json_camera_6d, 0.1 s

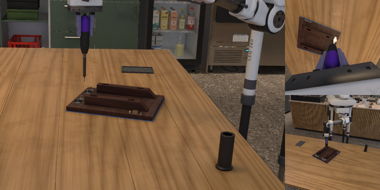R -198 -215 1631, -5 95 32, -93 8 -36, 31. Base. Camera 591, 5 -95 -31
{"arm": {"position": [-0.198, -0.215, 1.631], "rotation": [0.370, 0.312, -0.875, -0.928, 0.077, -0.364], "gripper": 0.031}, "base": [0.000, 0.000, 0.000]}

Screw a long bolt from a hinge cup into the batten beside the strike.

{"arm": {"position": [-0.191, -0.219, 1.629], "rotation": [0.212, 0.319, -0.924, -0.976, 0.025, -0.215], "gripper": 0.000}, "base": [0.000, 0.000, 0.000]}
